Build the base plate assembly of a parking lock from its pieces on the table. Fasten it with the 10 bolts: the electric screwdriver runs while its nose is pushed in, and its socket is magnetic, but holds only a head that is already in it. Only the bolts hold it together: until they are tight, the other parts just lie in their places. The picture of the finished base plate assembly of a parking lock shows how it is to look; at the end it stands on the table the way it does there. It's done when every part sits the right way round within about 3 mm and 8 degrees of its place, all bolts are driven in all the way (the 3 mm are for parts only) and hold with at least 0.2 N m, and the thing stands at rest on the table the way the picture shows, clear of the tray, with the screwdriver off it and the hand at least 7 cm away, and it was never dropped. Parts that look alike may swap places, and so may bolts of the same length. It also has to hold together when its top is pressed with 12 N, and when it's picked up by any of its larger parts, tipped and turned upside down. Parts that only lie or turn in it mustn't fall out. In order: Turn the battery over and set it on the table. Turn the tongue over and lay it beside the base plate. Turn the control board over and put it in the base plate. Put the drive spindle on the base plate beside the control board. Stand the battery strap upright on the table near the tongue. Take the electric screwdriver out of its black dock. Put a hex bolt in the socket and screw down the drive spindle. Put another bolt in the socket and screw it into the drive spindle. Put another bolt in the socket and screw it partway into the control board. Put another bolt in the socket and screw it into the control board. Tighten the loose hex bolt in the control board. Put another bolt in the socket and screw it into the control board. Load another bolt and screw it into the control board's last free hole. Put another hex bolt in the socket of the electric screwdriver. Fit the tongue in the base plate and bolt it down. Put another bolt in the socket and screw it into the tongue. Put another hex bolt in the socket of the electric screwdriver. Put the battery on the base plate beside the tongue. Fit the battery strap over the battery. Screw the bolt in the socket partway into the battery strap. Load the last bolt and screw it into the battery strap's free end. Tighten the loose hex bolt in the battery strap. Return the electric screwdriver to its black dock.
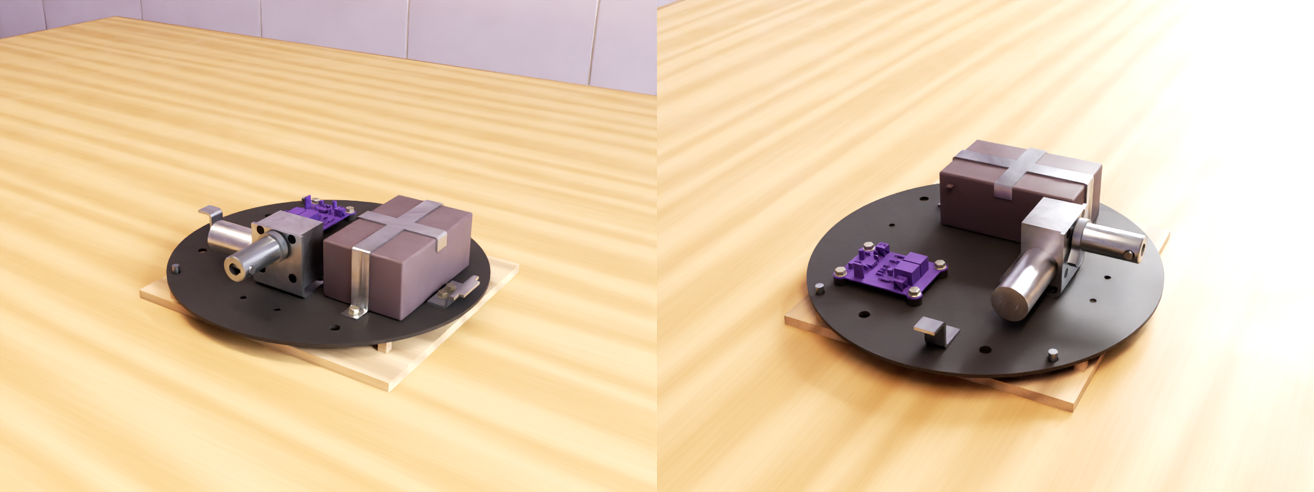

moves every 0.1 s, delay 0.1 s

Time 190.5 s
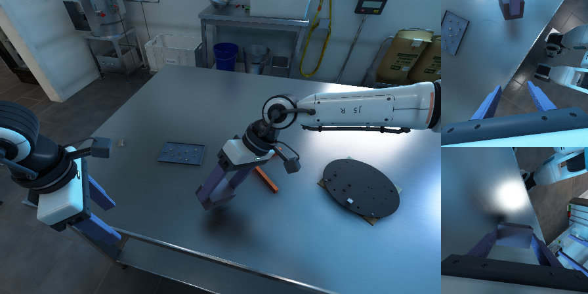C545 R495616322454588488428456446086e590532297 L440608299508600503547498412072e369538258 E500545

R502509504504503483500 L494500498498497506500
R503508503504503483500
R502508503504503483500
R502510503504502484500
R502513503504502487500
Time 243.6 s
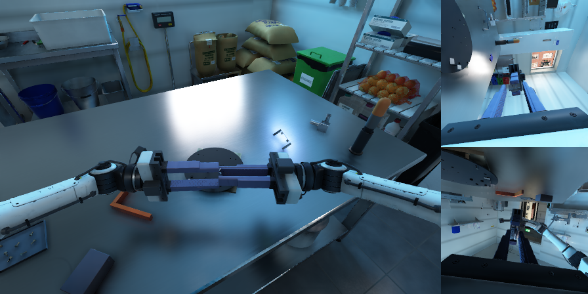C541 R497593332400500501499493400021e609565277 L498594334600500505500400506046e388571271 E500541

L474501498e490493493
L480501499
L488501500
L495501500
hold
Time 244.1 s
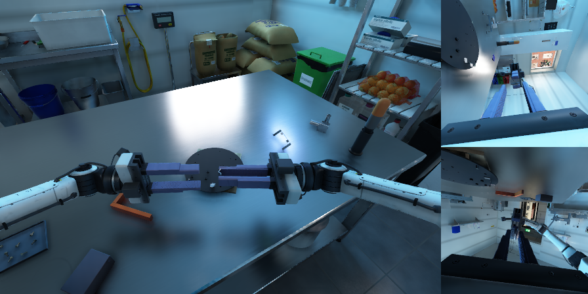C541 R497594332400500501499493400021e609566277 L487595333600500505500400506046e383569268 E500541

hold
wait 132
R500500500501500500500 L499500500501501501500
R499502500504499499500 L497500498503501503500
R498503499507499496500 L494502495505500507500
R497505498513499492500 L488505490508501513500
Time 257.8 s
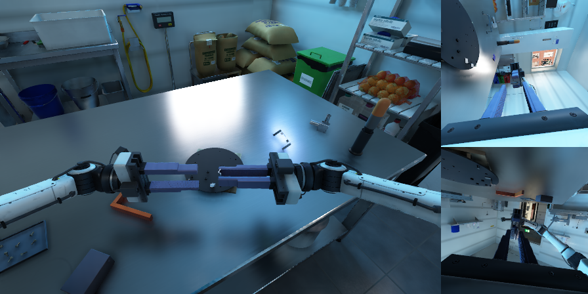C541 R497594332400501501499496400021e609566277 L486595333600502504502400504046e383568268 E500541

R497507497518498489500e504485504 L483507485512502518500
R497508497522496486500 L478509482515504522500
R496509497525495484500 L475510480516506525500
R496510496525493485500 L474509479515507526500
R497510496525491485500 L475508479515509525500
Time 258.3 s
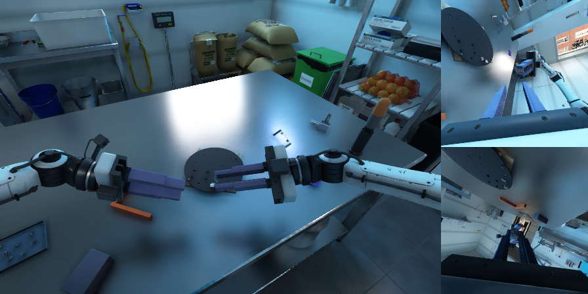C541 R495598330403523500508532405021e610558280 L476599324593536504536409479046e373554261 E500541

R496510496524490484500 L475509480514511525500
R496511496524489484500 L474509481512512525500
R497511496523487485500e491475512 L472509482511513525500
R497510497522486485500 L472509481511514526500
R497510498521485485500 L471508481509515526500
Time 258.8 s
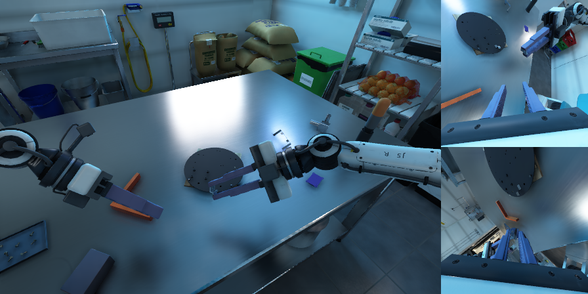C541 R493604328414550498539564434021e608547285 L461604313566575502565444449046e368542254 E500541

R497511496520484485500 L470506482507516525500
R497510496519482485500 L471505482506517525500
R497510496519481485500 L472504482504517525500
R498509496518480485500e475475513 L474503483502516523500
R498509495516479485500 L478503485501514519500e506492513
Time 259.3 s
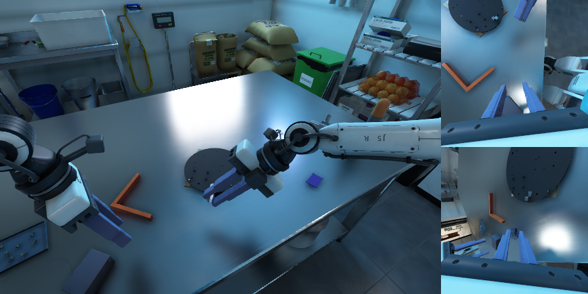C541 R491611326432573497572566480021e598535292 L445608303524597501562486423046e368538257 E500541

R498509495514478485500 L485502490500510514500
R498509496513478485500 L491501494500506508500
R499508497513477485500 L496501496500503504500
R499507496511476485500
R499507496509475486500
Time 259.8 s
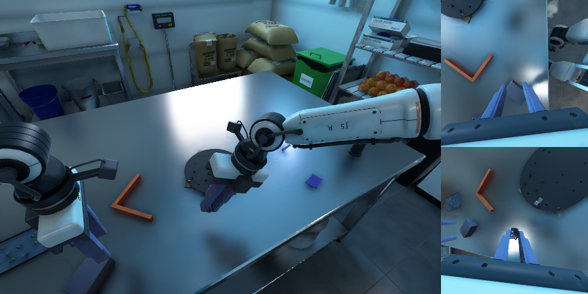C541 R491617323460592496585538537021e579525299 L438610297501600501550500414046e371537261 E500541

R499507496508475486500
R499507496507475486500
R499509497505475486500
R499514498503479488500
R499520498502485491500
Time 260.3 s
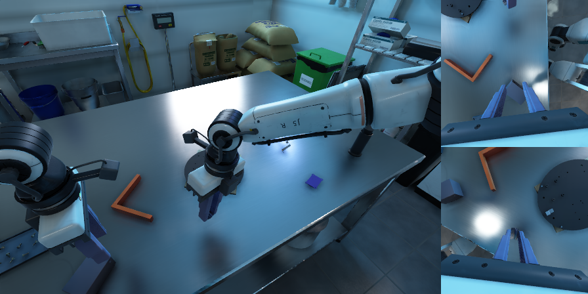C541 R490622322488599496563511577021e562525301 L438610297501600500550500414046e371537261 E500541

R499525499501491495500
R499526500501495498500
R499522501
R500515500e496506500
R500507500
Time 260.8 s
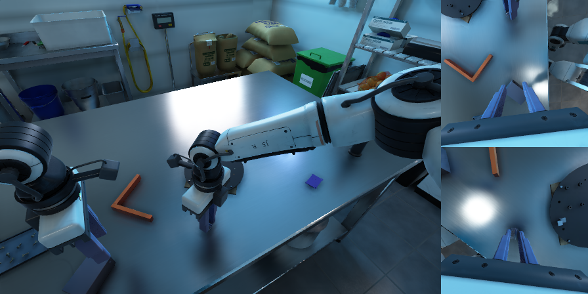C541 R490634321496600496553505585021e555532302 L438610297501600500550500414046e371537261 E500541

R500502499
hold
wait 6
R500500500500500500515
R500500500500500500511
hold
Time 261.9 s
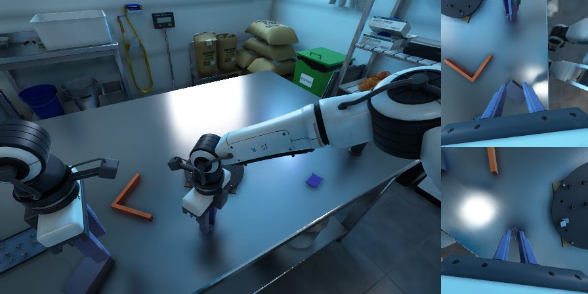C541 R490635321496600496553505584021e555531302 L438609297501600500550500414046e371536261 E500541

hold
hold
hold
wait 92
R500498500
R500495500
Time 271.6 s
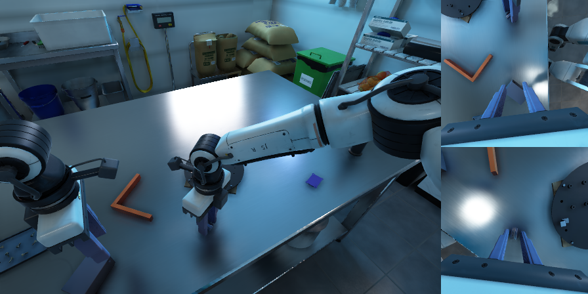C541 R490635321496600496553505584032e555531302 L438609297501600500550500414046e371536261 E500541

R503490501500502500500
R507486503500504500517
R516486507499509499500
R526489512499515499500
R536493517499521499500
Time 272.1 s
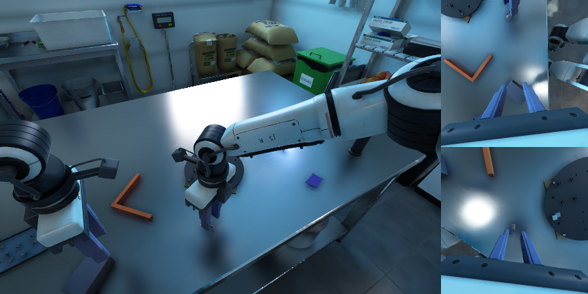C541 R494629323496600496560505580032e559527302 L438609297501600500550500414046e371536261 E500541

R542497520499525498500
R545499521499526498500e526493496
R546499520500526498500
R547500519500526498500e531503494
R548501519499527498500
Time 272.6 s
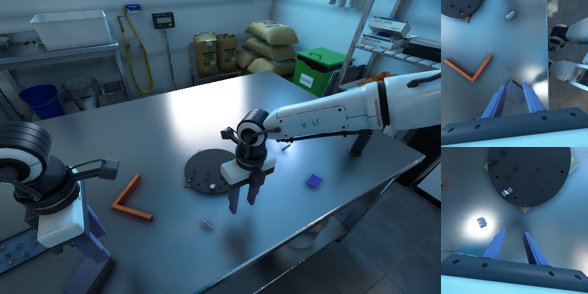C541 R519628334497600497592504540049e578525299 L438610297501600500550500414046e371536261 E500541

R547500519500527499500
R545498519500526499500
R545498520500526498500
R544499521500526498500
R544498521500526498500e516510494
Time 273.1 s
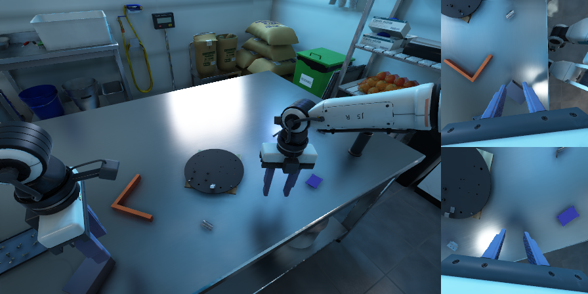C541 R542627344498600498600502494049e589526296 L438610297501600500550500414046e371536261 E500541

R545497520500527498500
R544497519500526499500
R543499519501525499500
R537503517501522498500
R528505514501517498500
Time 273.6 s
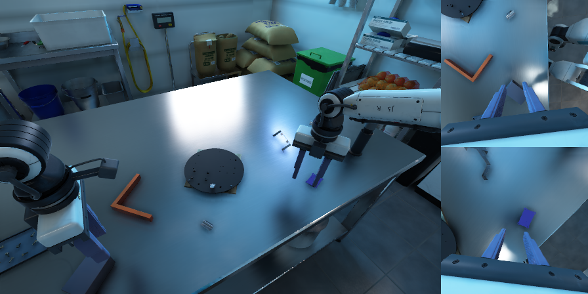C541 R567626356499600498584500446049e596530293 L438609297501600501550500414046e371536261 E500541

R517507510500511499500
R509507505500506500500
R504505502
hold
R500500500501500499500
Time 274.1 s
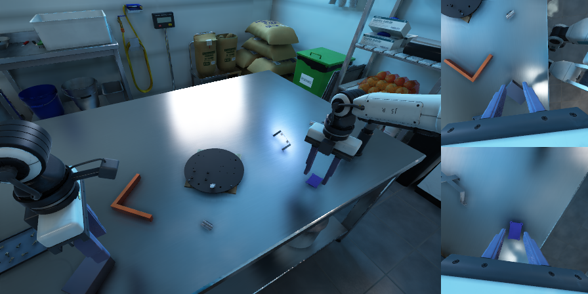C541 R576629360500600498572499430049e595534294 L438609297501600500550500414046e371536261 E500541

hold
R500499500500500500500
hold
hold
R499501500
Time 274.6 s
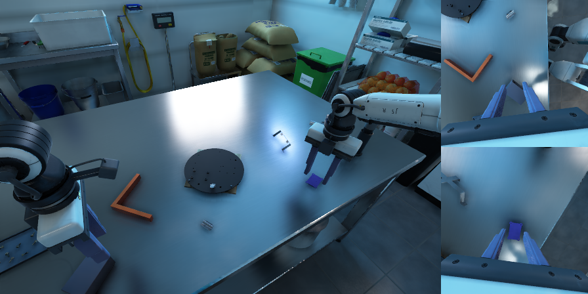C541 R576629360500600499572499430049e595534294 L438609297501600500550500414046e371536261 E500541

hold
hold
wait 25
R501502500
R502505501
R502509501
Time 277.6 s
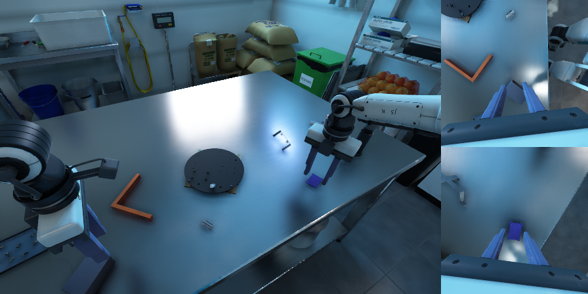C541 R576630360500600499572499430049e595534294 L438609297501600500550500414046e371536261 E500541

R501512500
R500511500
R500507500
R500504500
hold
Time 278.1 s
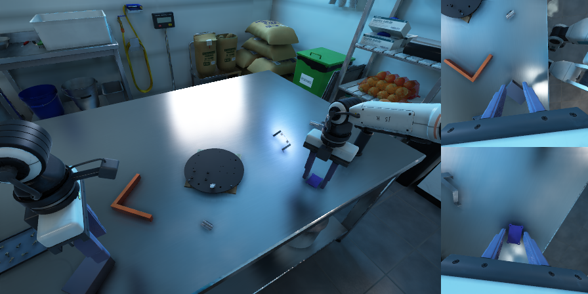C541 R576635360500600499572499430049e594537294 L438609297501600500550500414046e371536261 E500541

hold
R500500500500500500460
R500500500500500500460
R500500500500500500460
hold
R500500500500500500466
hold
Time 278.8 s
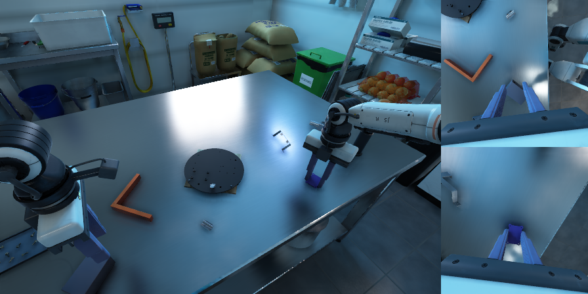C541 R576635360500600499572499430033e594537295 L438609297501600500550500414046e371536261 E500541

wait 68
R500499500 L500500500500500500475
R500497500 L502500502499498498500
R500494500 L504499503498496495500
R497490498500502502500 L509498505497493492500
R494485495501504504500 L514497507496490488500
R487483492501507507500 L517497509494487485500
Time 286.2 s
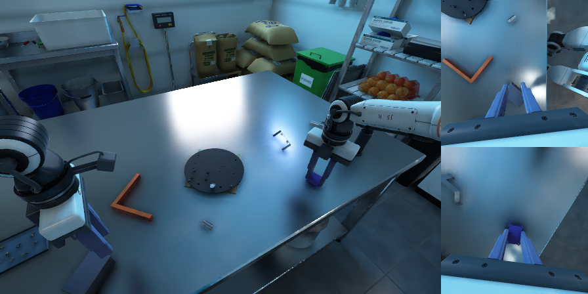C541 R576632360499600499571500429033e595536294 L440609299508600498556494417025e370537260 E500541

R479483489501511511500 L518496511492485483500
R472485485502516516500e525489483 L519495511491484482500
R466487482501519520500 L520496511490485483500
R464487480500519522500 L521495511489485483500
R463487481498519522500 L521495511488486483500
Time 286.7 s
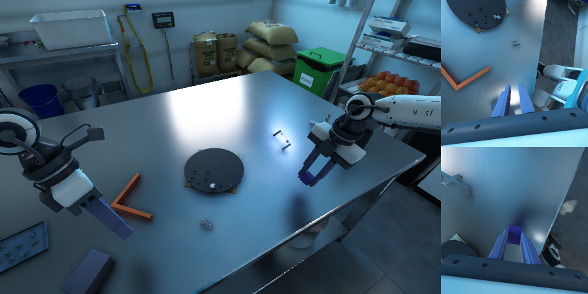C541 R561622352472596506545519413033e611530283 L451606305544589488570458441021e370540259 E500541

R462486481497519523500 L519494511487487484500
R461487480495518523500 L518493512486487484500
R462486480494517524500 L518492512484488484500
R463485481493516524500e515511482 L518492512484489484500
R464485481492515524500 L518492512483489484500
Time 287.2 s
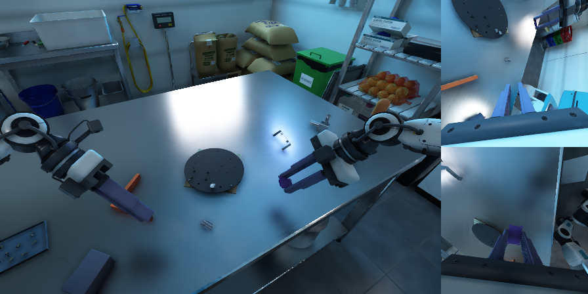C541 R542615342441579514507522403033e620534274 L461603311570569481563428472021e372545262 E500541

R465485480491514524500 L518492511483490485500
R464485479490512525500 L518492511482492485500
R463485479489511525500 L517491511481493485500
R465485481488510525500 L516491511481494485500
R466485481487508525500 L516490511481495485500
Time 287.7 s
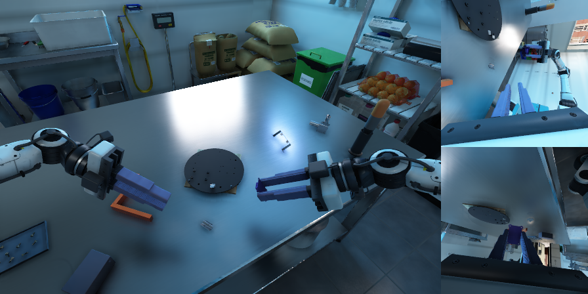C541 R522607331415549521475498403033e625544265 L471598318590537476540409510021e377553268 E500541

R467485481487507525500 L516491510481496486500e516515513
R468485481487506525500 L516492510482497488500
R471485483488504523500 L516493507486498490500
R474487485489503520500 L518495504490499493500
R481491489492502515500 L519497500494500496500
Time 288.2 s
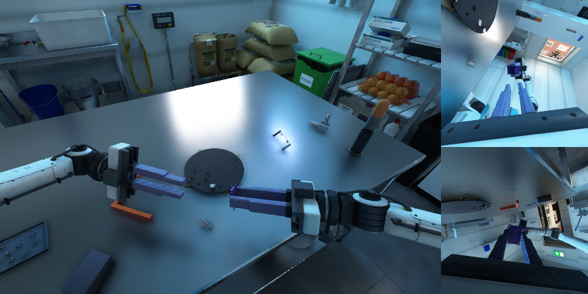C541 R503597320404509525473459413033e622567259 L481593323597503475515412545021e387564276 E500541

R488494493495501509500 L520499497
R494497496498500504500 L519500495
R498499499 L516500495
R500500500 L511500497
L507500499
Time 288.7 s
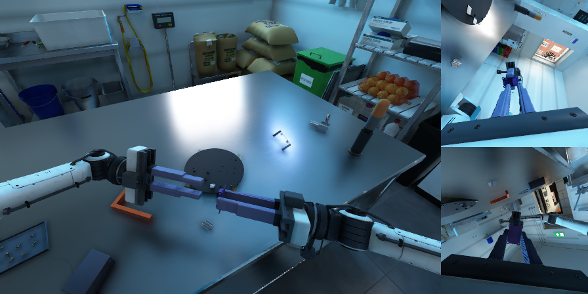C541 R498595318403499526478450416033e621572257 L490593321597500475513413548021e390565277 E500541

L504500500
hold
hold
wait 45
L502501499
L504501499499500499500
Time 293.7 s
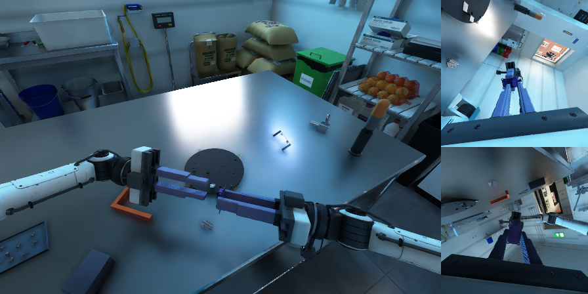C541 R498595318403500526478450416033e621572257 L492593321597501475513413548021e390566277 E500541

L508501498
L512502497500500499500
L514502496
L514501496
L511500497
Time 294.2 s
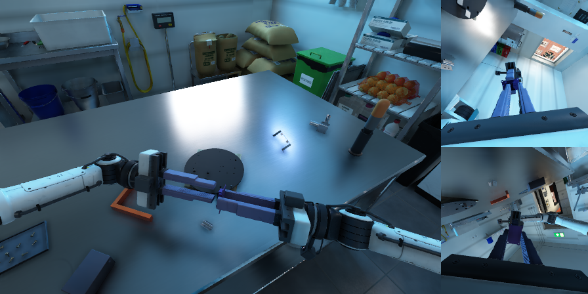C541 R498595318403500526478450416033e621572257 L498594320597499475511413549021e392568278 E500541

L506500498
L503500499
hold
hold
L500500500500500500479
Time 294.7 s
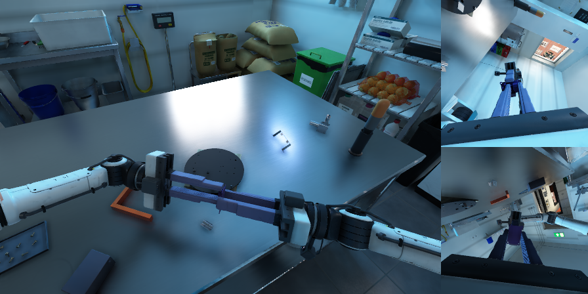C541 R498595318403500526478450416033e621572257 L501594319597499475511413549021e393568278 E500541

hold
hold
hold
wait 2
R500500500500500501500
hold
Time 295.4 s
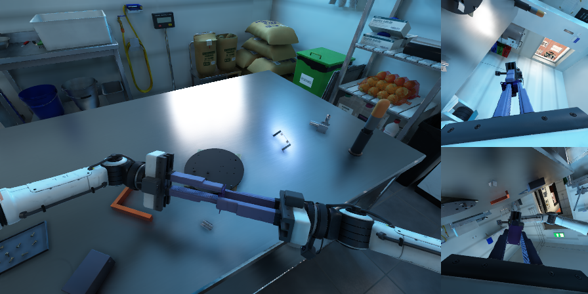C541 R498595318403500526478450416033e621572257 L500594319597500475512413548017e393568278 E500541

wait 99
L500499500500500499515
L500499500500500499504
hold
hold
hold
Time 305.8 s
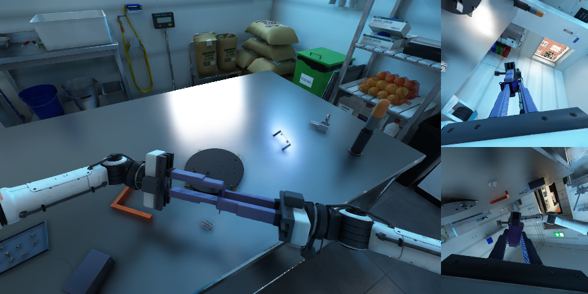C541 R498595317403499526478450416033e621572257 L501593319597499475512413548032e393568279 E500541

hold
hold
L499500501
L498500501500500500479
L499500501
hold
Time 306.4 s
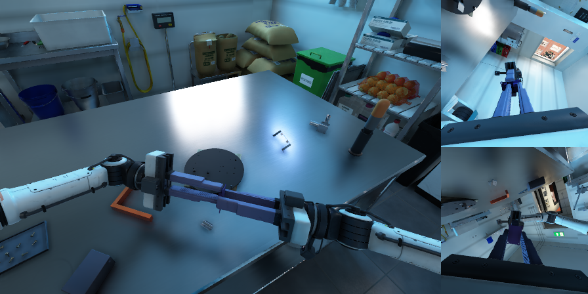C541 R498595318403499526478450416033e621572257 L500594319597499475512413548017e393568278 E500541

hold
hold
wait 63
R500499500500500500517
hold
hold
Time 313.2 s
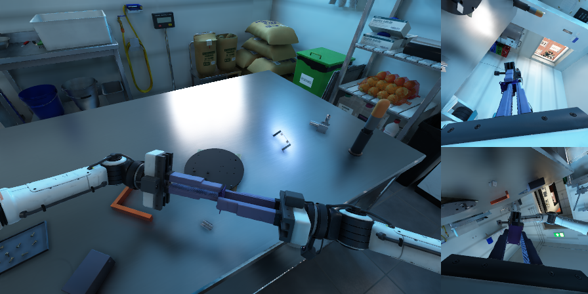C541 R498595318403500526478450416033e621572257 L500593319597498475511413548010e393568278 E500541

hold
hold
hold
R501501500
R507501499
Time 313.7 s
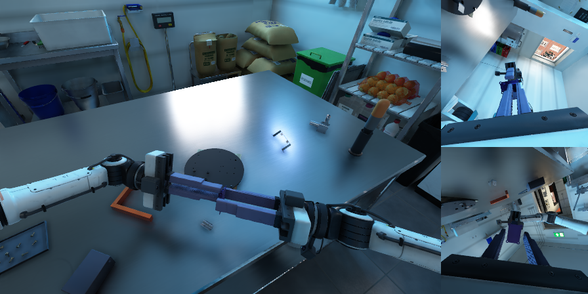C541 R498595318403500526478450416050e621572257 L500593319597499475511413548010e393568278 E500541

R515500497e508491493
R523500494
R527500493
R523500493
R515500495
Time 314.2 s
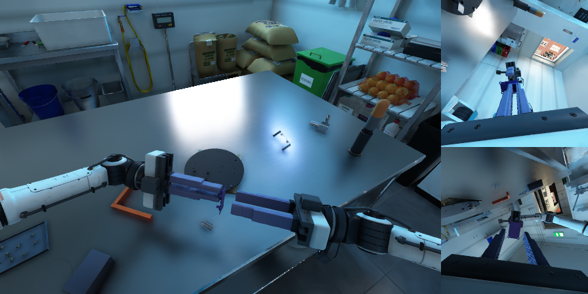C541 R508595315403500526478450416050e626567252 L500594319597499475511413548010e393568278 E500541

R507501498
hold
R500500500
hold
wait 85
L500500501500500501500
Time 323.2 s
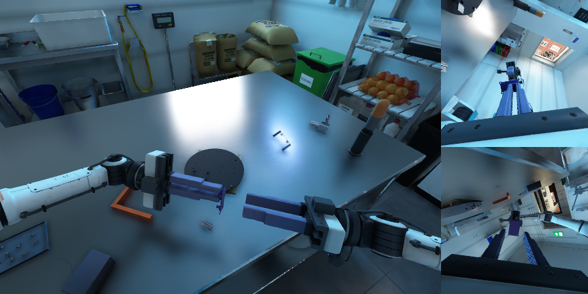C541 R512595314403500526478450416050e628565250 L500594319597499475511413548010e393568278 E500541

L500502504502500503500
L499505508504500507500
L497510513507500513500
L496514518510501518500
L495516523513502522500
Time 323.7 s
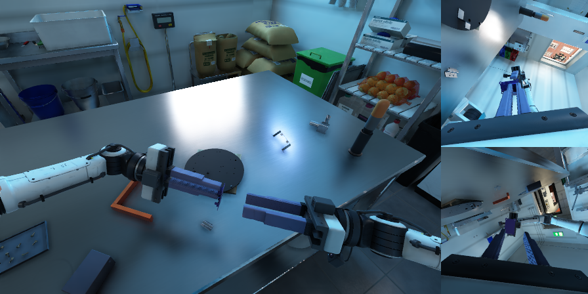C541 R512595314403500526478450416050e628565250 L499597324596515475525412541010e393564281 E500541

L494516526514503525500
L493516527514503526500
L492516528514503526500
L491516528514504526500e525465519
L491516528513505526500
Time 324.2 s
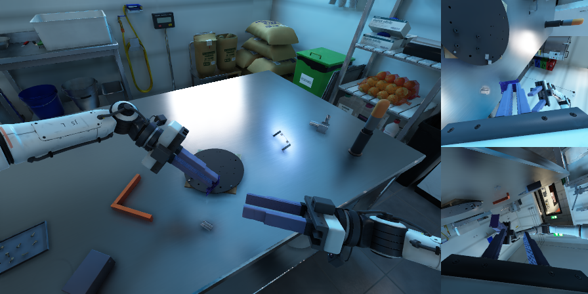C541 R512595314403500526478450416050e628565250 L495606339575563480566426517010e401547291 E500541

L491516527512506526500
L490516526512506526500
L488514528512506527500
L487514529511507526500
L489515528509507524500
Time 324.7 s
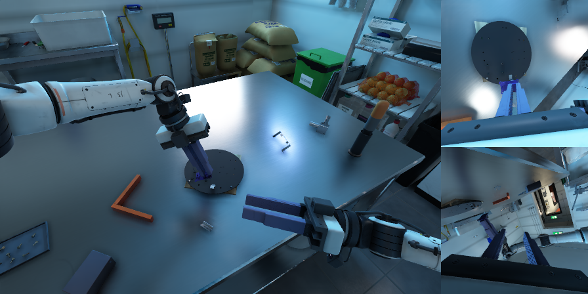C541 R512596314403500526478450416050e627566250 L488615355533594491594467494010e421534300 E500541

L491517523507506522500
L494517517506504517500
L497516511504503511500
L499514505502502505500
L501510501
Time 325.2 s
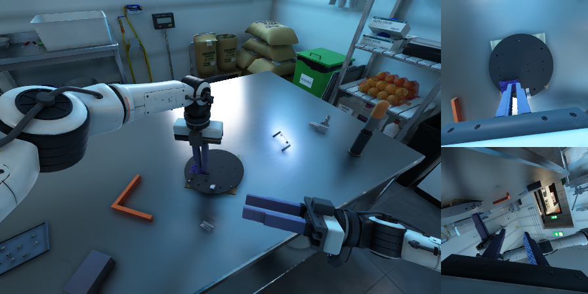C541 R512596314403500526478450416050e627566250 L484624365501600500599499483010e446538301 E500541

L500505500
L500502499
hold
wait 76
L500501500
L500503500
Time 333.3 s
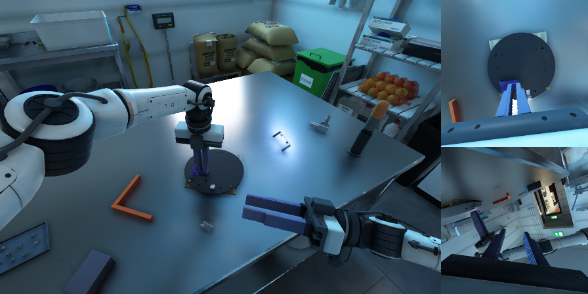C541 R512596314403500526478450416050e627566250 L485625365501600501599499483010e446538301 E500541

L500505500
L500506500
L501507500
L501507500
L500506500
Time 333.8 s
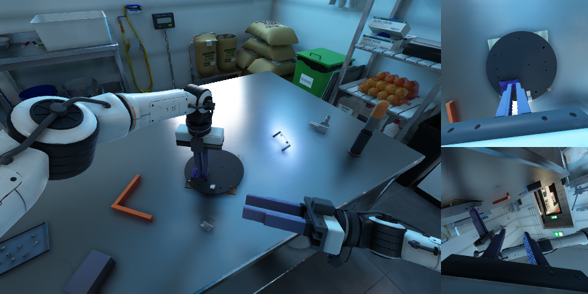C541 R512596314403500526478450416050e627566250 L485628365501600500599499483010e447540301 E500541

L500504500
L501502500
hold
hold
hold
